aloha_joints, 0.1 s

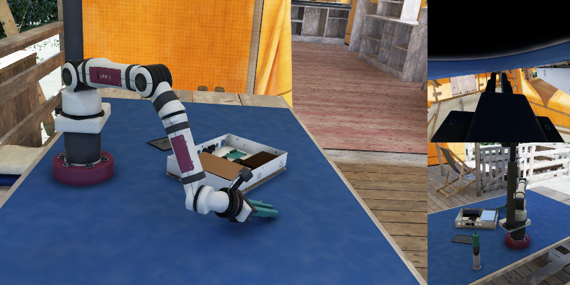R joints 46 76 74 67 77 25, 515 -207 18, 77 51 -38, -46 86 22, 11. Camera 283 -1167 557, 7 93 -35, 100 -5 8
[0.795, 1.319, 1.289, 1.163, 1.339, 0.440, 0.14]

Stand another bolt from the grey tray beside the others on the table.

[0.808, 1.272, 1.355, 1.148, 1.342, 0.415, 0.14]
